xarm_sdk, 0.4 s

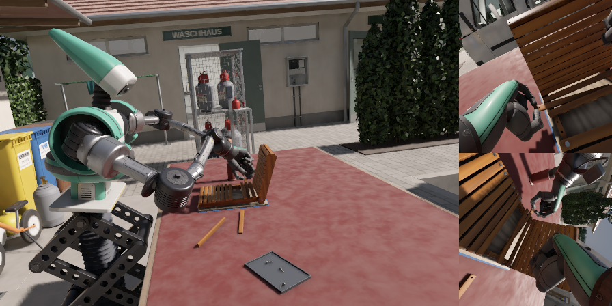R 563 3 114, 55 -29 -78, 34 93 -11, 0, tips 21 44 80, 18 46 124, 6 43 74, -10 40 66, -22 38 60. L 579 186 37, 4 -30 -95, -100 6 -6, 3, tips 18 -34 106, 19 -57 108, 7 -45 63, -10 -43 56, -22 -42 51. Base. Camera 359 -1144 481, 12 97 -22, 99 -14 -9
right.set_servo_cartesian([563.5, 3.0, 114.0, -171.7, 37.7, 165.2])
right.set_gripper_position(0)
right.move_thumb(21.4, 44.0, 80.3)
right.move_index(17.5, 45.9, 123.9)
right.move_middle(6.4, 43.2, 74.3)
right.move_ring(-10.2, 40.1, 66.3)
right.move_little(-22.2, 38.4, 59.5)
left.set_servo_cartesian([579.2, 186.3, 37.0, -176.4, -17.2, -94.3])
left.set_gripper_position(22)
left.move_thumb(18.0, -33.8, 106.3)
left.move_index(18.5, -57.5, 108.1)
left.move_middle(6.8, -45.2, 62.5)
left.move_ring(-10.0, -43.3, 55.9)
left.move_little(-21.7, -41.9, 51.0)
base.move(0.0, 0.0, 0.0)

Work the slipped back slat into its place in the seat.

right.move_thumb(20.5, 44.5, 80.4)
right.move_index(16.8, 47.3, 124.3)
right.move_middle(6.4, 43.2, 74.4)
right.move_ring(-10.3, 40.1, 65.9)
right.move_little(-22.2, 38.3, 59.5)
left.set_servo_cartesian([579.4, 186.5, 36.9, -176.4, -17.2, -94.3])
left.set_gripper_position(4)
left.move_thumb(18.2, -38.2, 103.8)
left.move_index(19.4, -52.7, 105.7)
left.move_middle(6.8, -44.5, 63.2)
left.move_ring(-10.4, -42.9, 55.8)
left.move_little(-21.2, -41.3, 51.2)
